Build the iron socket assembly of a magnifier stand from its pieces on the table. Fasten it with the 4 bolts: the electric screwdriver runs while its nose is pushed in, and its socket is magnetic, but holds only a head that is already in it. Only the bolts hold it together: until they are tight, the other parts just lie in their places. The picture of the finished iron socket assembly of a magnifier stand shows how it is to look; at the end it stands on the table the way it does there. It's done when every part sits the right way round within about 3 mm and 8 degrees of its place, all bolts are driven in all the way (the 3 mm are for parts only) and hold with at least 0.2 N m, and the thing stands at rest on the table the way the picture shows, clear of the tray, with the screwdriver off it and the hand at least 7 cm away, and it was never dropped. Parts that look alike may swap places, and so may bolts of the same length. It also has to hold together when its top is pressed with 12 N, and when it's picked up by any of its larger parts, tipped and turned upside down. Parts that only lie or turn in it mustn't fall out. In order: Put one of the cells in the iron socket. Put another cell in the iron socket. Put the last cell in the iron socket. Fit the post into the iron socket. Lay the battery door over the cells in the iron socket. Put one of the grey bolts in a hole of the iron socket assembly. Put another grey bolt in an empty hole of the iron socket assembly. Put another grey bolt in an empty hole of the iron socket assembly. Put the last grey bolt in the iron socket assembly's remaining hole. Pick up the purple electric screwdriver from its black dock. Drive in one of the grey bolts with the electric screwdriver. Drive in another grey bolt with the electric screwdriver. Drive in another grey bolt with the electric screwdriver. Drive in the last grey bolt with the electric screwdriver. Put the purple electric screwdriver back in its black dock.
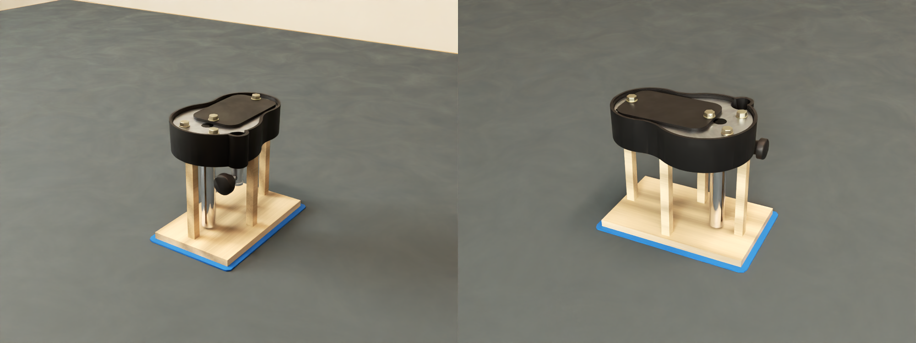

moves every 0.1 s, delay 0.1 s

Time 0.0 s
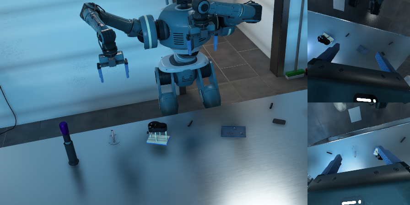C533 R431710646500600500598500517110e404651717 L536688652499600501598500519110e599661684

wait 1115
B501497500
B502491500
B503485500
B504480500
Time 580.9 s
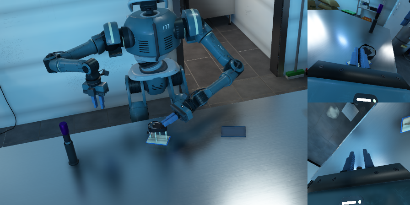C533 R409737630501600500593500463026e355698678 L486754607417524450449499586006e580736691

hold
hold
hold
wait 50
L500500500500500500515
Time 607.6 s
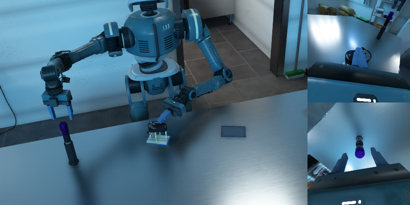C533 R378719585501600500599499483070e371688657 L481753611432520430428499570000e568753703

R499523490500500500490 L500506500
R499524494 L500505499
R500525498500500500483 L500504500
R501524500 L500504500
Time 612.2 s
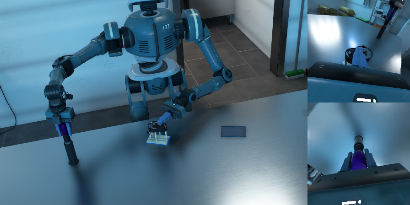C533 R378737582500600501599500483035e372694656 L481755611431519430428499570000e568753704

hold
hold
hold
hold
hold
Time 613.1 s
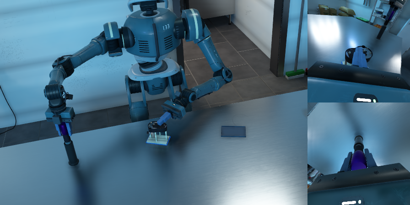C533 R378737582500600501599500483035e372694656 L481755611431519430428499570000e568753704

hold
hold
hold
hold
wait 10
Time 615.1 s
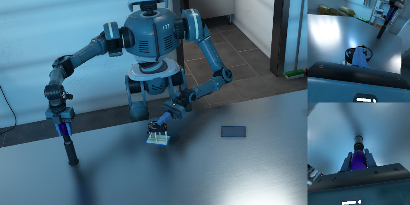C533 R378737582500600501599500483035e372694656 L481755611431519430428499570000e568753704

hold
hold
hold
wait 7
R501499499
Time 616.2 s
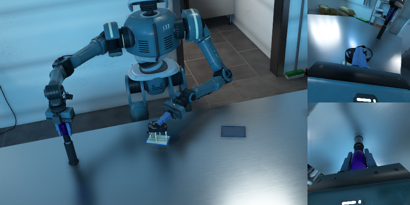C533 R378737582500600501599500483035e372694656 L481755611431519430428499570000e568753704

R500495500
R500488500
R500477500
R500468499
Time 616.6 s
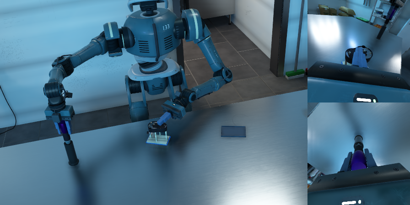C533 R378734582501600500599499483035e372693656 L481755611431519430428499570000e568753704

R500458499
R501452500
R503448500e510472494
R508452501e510469496
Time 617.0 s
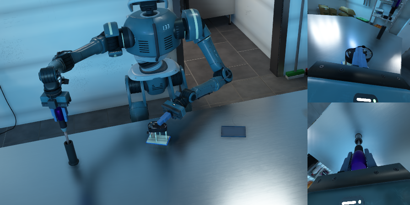C533 R378715582501600501599499483035e375686653 L481755611431519430428499570000e568753704

R523463504e506473500
R538478508e501481504
R548490511e499487504
R553499513500500500500
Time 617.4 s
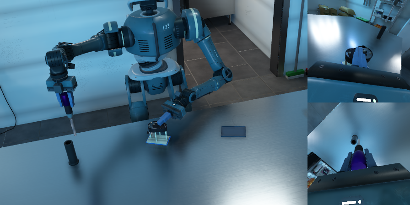C533 R390701584500600500599500483035e377675653 L481755611431519430428499570000e568753704

R554502513e505497498
R553503512e508493497
R554500512
R554499512
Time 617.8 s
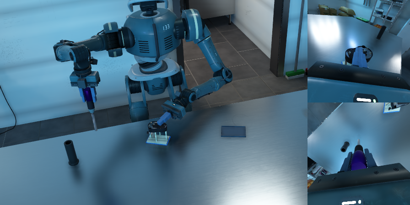C533 R413702590500600500599500483035e379672653 L481755611431519430428499570000e568753704

R553501511
R554503510
R553503512e523495489
R553502513
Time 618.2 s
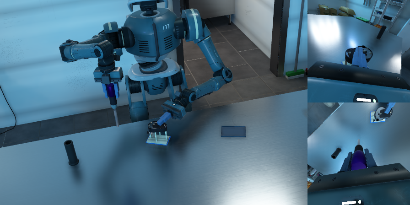C533 R437703595500600500599500483035e387671648 L481755611431519430428499570000e568753704

R553501512
R554501511
R554502511
R553502511
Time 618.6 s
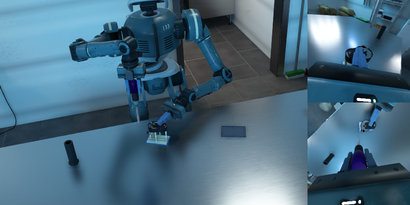C533 R460704601500600500599500483035e400669643 L481755611431519430428499570000e568753704

R551503511
R546506509
R532512507e523501497
R517517504
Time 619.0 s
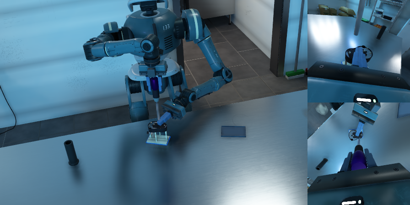C533 R481706605500600500599500483035e416669640 L481755611431519430428499570000e568753704

R507515501
R502511500
R500505500
hold
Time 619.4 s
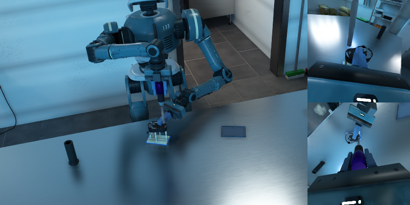C533 R484712606500600500599500483035e419671639 L481755611431519430428499570000e568753704

hold
hold
hold
hold
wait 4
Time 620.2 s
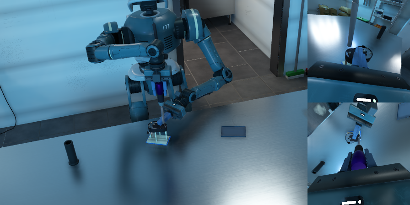C533 R484712606500600500599500483035e419671639 L481755611431519430428499570000e568753704

hold
hold
hold
hold
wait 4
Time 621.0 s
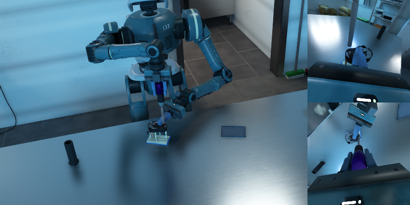C533 R484712606500600500599500483035e419671639 L481755611431519430428499570000e568753704

hold
hold
hold
hold
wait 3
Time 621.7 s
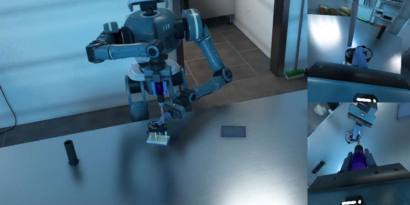C533 R484712606500600500599500483035e419671639 L481755611431519430428499570000e568753704

hold
hold
hold
hold
hold
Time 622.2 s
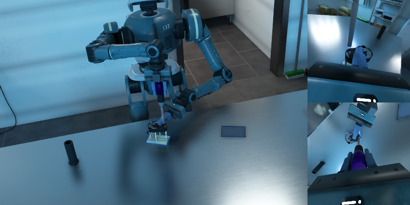C533 R484712606500600500599500483035e419671639 L481755611431519430428499570000e568753704

hold
hold
hold
hold
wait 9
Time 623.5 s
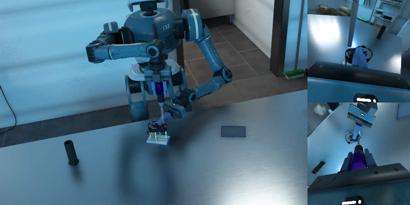C533 R484712606500600500599500483035e419671639 L481755611431519430428499570000e568753704

hold
hold
hold
hold
hold
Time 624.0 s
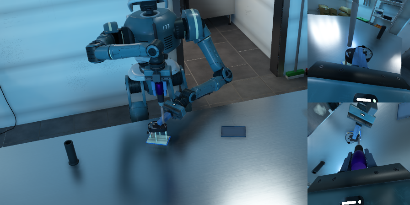C533 R484712606500600500599500483035e419671639 L481755611431519430428499570000e568753704

hold
hold
hold
hold
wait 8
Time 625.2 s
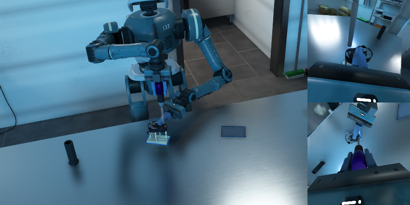C533 R484712606500600500599500483035e419671639 L481755611431519430428499570000e568753704

hold
hold
hold
hold
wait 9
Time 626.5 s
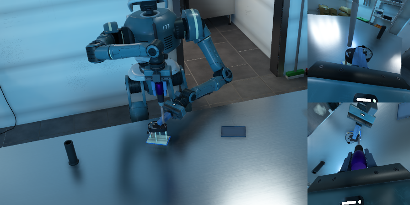C533 R484712606500600500599500483035e419671639 L481755611431519430428499570000e568753704

hold
hold
hold
hold
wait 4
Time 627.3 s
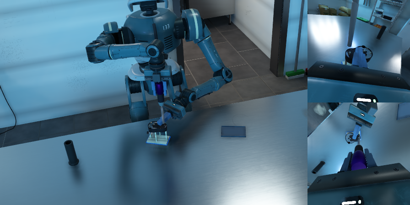C533 R484712606500600500599500483035e419671639 L481755611431519430428499570000e568753704

hold
hold
hold
hold
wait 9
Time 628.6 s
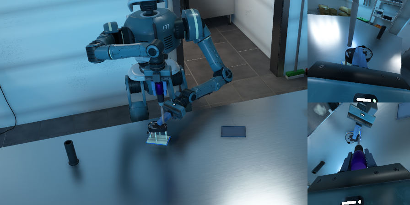C533 R484712606500600500599500483035e419671639 L481755611431519430428499570000e568753704

hold
hold
hold
hold
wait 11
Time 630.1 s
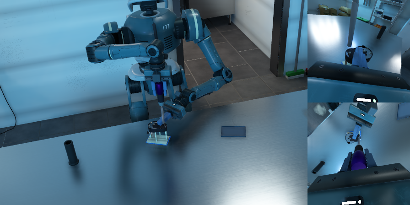C533 R484712606500600500599500483035e419671639 L481755611431519430428499570000e568753704

hold
hold
hold
hold
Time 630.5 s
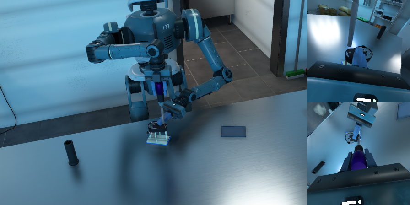C533 R484712606500600500599500483035e419671639 L481755611431519430428499570000e568753704

hold
hold
hold
hold
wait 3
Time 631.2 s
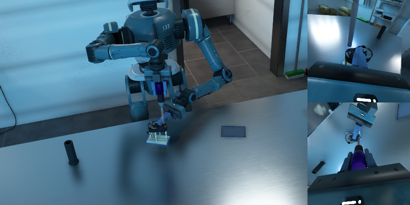C533 R484712606500600500599500483035e419671639 L481755611431519430428499570000e568753704

hold
hold
hold
hold
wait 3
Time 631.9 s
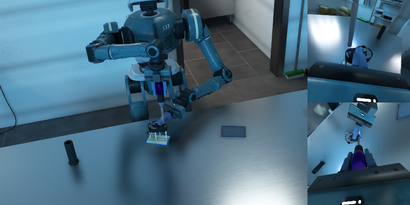C533 R484712606500600500599500483035e419671639 L481755611431519430428499570000e568753704

hold
hold
hold
hold
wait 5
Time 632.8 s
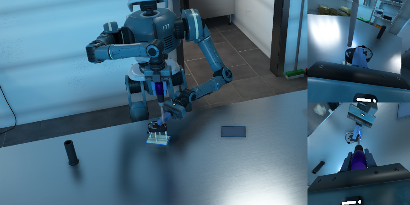C533 R484712606500600500599500483035e419671639 L481755611431519430428499570000e568753704

hold
hold
hold
hold
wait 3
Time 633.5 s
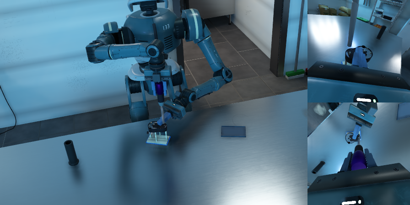C533 R484712606500600500599500483035e419671639 L481755611431519430428499570000e568753704

hold
hold
hold
hold
hold
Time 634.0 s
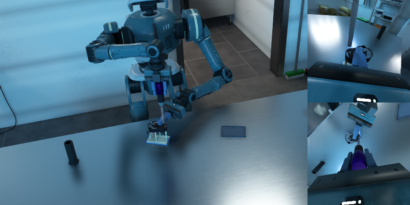C533 R484712606500600500599500483035e419671639 L481755611431519430428499570000e568753704

hold
hold
hold
hold
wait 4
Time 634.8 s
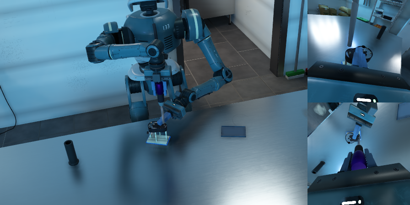C533 R484712606500600500599500483035e419671639 L481755611431519430428499570000e568753704

hold
hold
hold
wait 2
R499500502499500499500
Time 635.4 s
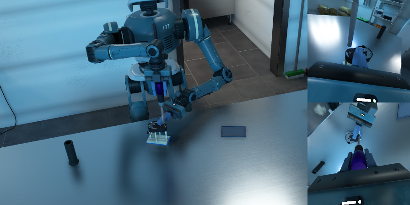C533 R484712606500600500599500483035e419671639 L481755611431519430428499570000e568753704

R498500506497500499500
R497501511495500498500
R496502515493500496500
R496504513494500497500
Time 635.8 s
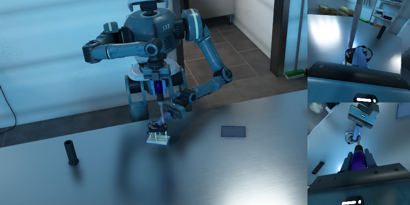C533 R483713610503600494598496483035e415671639 L481755611431519430428499570000e568753704

R498507506
R500507501500500500500
hold
R500500499
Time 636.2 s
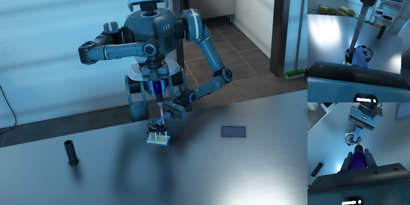C533 R482715612505599490598493483035e410672640 L481755611431519430428499570000e568753704

hold
hold
hold
hold
